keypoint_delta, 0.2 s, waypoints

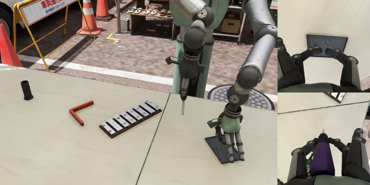R 192 582 892, -4 100 7, 33 -6 94, 21, tips 0 -22 144, 23 87 142, 0 17 145, -23 78 145. L 343 752 764, -6 100 -1, -26 -1 96, 6, tips 0 12 129, 23 -103 129, 0 -11 131, -23 -103 129. Base. Camera 808, 0 56 83, 100 -1 0

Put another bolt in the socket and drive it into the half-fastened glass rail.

R500499500505499514495501486t500524489i500502498m500467482 L500500500500501506501501497t500500500i500500500m500500500r500501500 B500500500
